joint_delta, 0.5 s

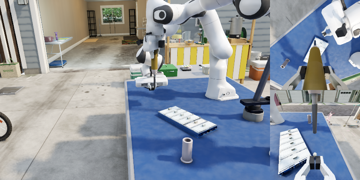R joints -7 24 8 131 82 73 -153, 540 -176 911, 0 97 -26, 100 0 0, 2. L joints 28 22 19 87 -7 73 14, 539 -107 1118, 0 -1 -100, -56 -83 0, 35. Camera 710 1048 1322, -5 -94 -33, -100 6 -3

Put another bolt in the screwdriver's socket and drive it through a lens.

R501503503499507500497502 L500500500498500502502490
